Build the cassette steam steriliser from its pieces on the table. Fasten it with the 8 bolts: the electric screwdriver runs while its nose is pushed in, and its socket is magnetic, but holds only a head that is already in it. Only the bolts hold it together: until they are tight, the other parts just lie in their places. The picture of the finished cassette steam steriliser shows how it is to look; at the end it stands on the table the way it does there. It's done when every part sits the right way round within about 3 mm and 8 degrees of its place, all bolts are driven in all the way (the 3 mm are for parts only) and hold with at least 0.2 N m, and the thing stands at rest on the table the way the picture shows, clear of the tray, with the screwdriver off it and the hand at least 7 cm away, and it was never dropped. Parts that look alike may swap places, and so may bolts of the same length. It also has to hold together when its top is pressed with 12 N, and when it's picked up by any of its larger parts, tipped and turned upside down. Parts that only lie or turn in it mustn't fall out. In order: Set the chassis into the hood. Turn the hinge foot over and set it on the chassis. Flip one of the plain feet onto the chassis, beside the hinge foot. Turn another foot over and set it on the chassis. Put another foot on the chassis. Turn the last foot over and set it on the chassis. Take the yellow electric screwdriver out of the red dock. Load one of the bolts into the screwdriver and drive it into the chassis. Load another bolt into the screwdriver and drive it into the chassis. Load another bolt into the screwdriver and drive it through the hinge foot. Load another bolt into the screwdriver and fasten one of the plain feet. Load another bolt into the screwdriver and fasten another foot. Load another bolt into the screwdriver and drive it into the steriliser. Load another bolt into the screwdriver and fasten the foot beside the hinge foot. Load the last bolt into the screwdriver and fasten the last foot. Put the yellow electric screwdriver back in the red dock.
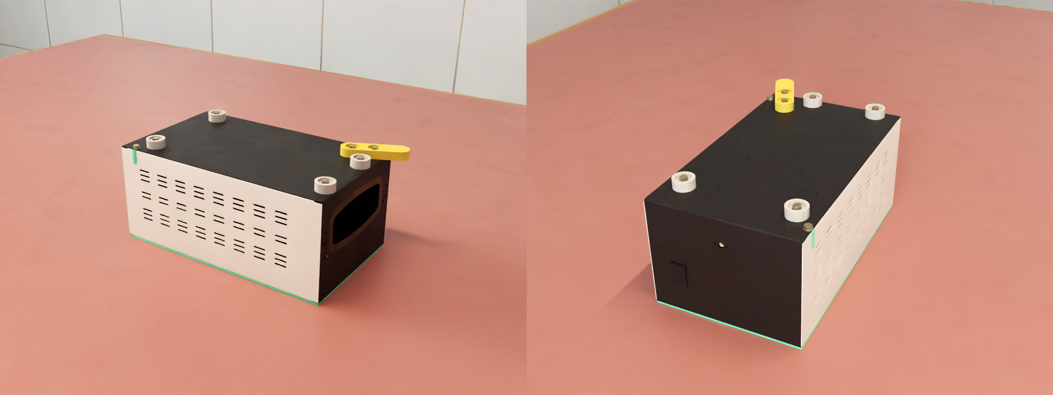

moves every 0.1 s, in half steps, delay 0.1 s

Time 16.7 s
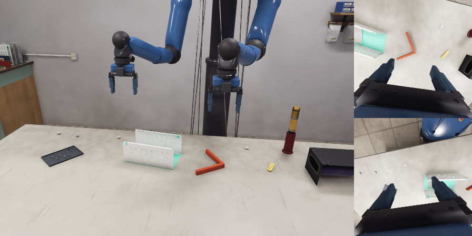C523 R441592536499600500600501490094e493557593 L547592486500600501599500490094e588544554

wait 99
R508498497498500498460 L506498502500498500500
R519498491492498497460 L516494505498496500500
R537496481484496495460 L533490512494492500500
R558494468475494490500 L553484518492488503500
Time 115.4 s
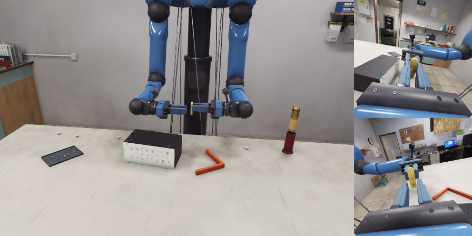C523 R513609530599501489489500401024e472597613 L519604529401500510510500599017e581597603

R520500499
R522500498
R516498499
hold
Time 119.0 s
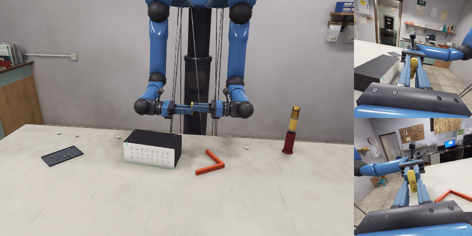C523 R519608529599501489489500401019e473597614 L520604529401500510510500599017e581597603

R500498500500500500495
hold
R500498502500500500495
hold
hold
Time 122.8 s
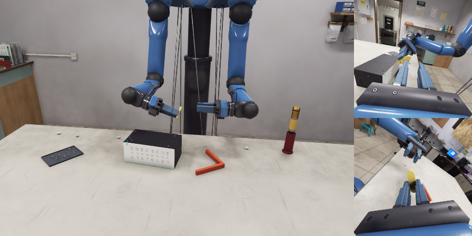C523 R502611521593533484514429431017e469596607 L525604529401500511511500599027e582597602

R462508475441476542500
R460506475443474544500
R460508473445470544500
R462506471447468544500
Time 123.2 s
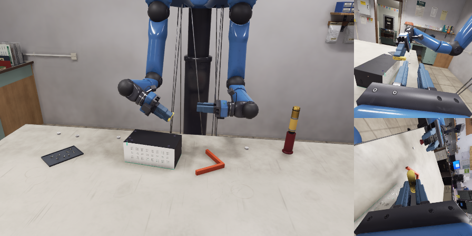C523 R494613515582554479548417473017e468594603 L525604529401500511511500599027e582597602

R462506471449464544500
R460504473453460545500
R458504473457456547500
R458502471459454547500
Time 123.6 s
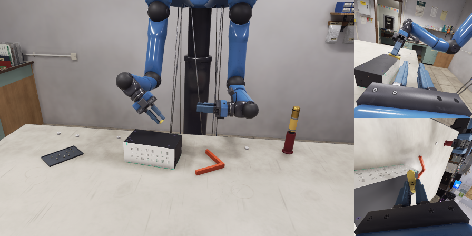C523 R485614509566571476575437521017e466593597 L525604529401500511511500599027e582597602

R456504471463452547500
R456504471467450546500
R456506471473446546500
R456506473479444546500
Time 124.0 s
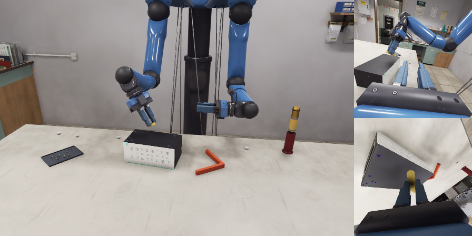C523 R475615502547584475574477563017e466590591 L525604529401500511511500599027e582597602

R456508473485442545500
R456510475491440543500
R456510475497438540500
R454510475503436538500
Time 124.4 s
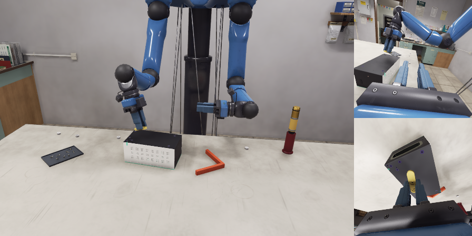C523 R465617496526595481541507591017e465585582 L525604529401500511511500599027e582597602

R456510479508438534500
R463510481512444529500
R471508486512458523500
R481504491507472516500
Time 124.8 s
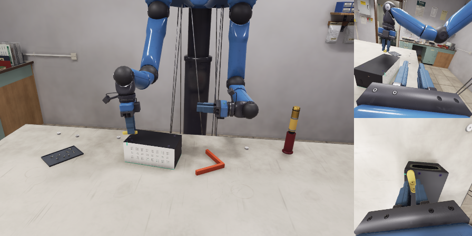C523 R456620491506600495493506600017e465578571 L525604529401500511511500599027e582597602

R490502495505484508500
hold
R500498500
hold
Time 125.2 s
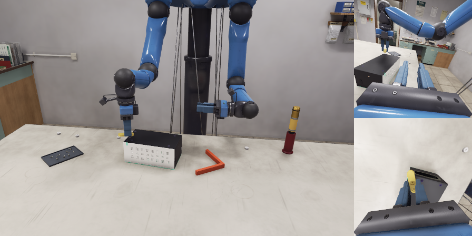C523 R453620490499600500479500598017e465575567 L525604529401500511511500599027e582597602

hold
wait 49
R502504500
R502508500
R502514502
